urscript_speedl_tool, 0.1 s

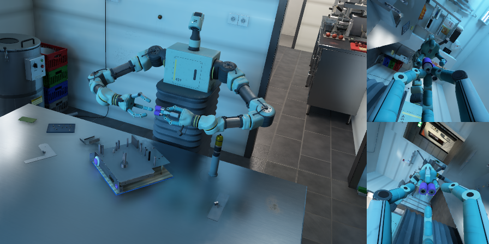R -90 751 1578, 94 0 -35, 0 100 0, 62, tips 0 -39 147, 34 19 147, -33 20 147. L -6 758 1560, -94 0 35, -30 -49 -82, 3, tips 0 16 146, 6 -7 144, -3 -2 141. Base. Camera 1025, 5 46 89, 99 -11 0

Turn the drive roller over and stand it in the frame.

speedl(in_tool([-0.007, 0.000, 0.018, 0.07, 0.09, 0.09]), a=5) # right
rq_move(143) # right
set_thumb([0.000, 0.000, 0.000]) # right
set_index([0.000, 0.000, 0.000]) # right
set_middle([0.000, 0.000, 0.000]) # right
speedl(in_tool([0.000, 0.000, 0.000, 0.00, 0.00, 0.00]), a=5) # left
rq_move(254) # left
set_thumb([0.000, 0.000, 0.000]) # left
set_index([0.000, 0.000, 0.000]) # left
set_middle([0.000, 0.000, 0.000]) # left
set_base([0.000, 0.000, 0.00])
